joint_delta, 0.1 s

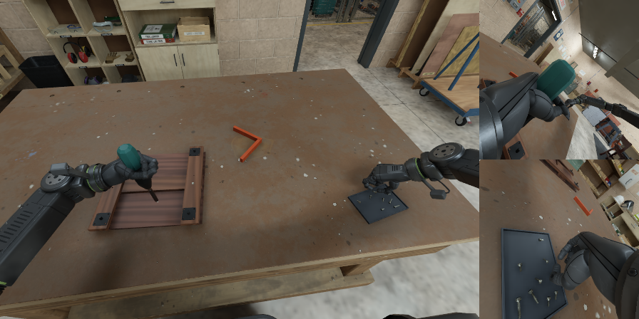R joints 76 76 -111 72 145 -49 -94, 447 -471 23, 0 0 -100, 52 85 0, 3, tips 15 28 91, 15 51 91, 6 36 62, -8 34 55, -18 33 50. L joints 20 48 -26 96 144 -61 -1, 445 141 219, -50 -87 3, -87 49 -7, 0, tips 13 -40 97, 19 -19 91, 5 -34 63, -8 -32 62, -19 -31 60. Torso joints 691. Base. Camera 131 -10 598, 65 -8 -76, -12 -99 0

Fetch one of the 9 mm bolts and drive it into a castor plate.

R500500500500500500499500t500500500i501499500m500500500r500500500l500500500 L502493489520484524509500t506486494i503516484m500499498r500498493l501498490 B500500500
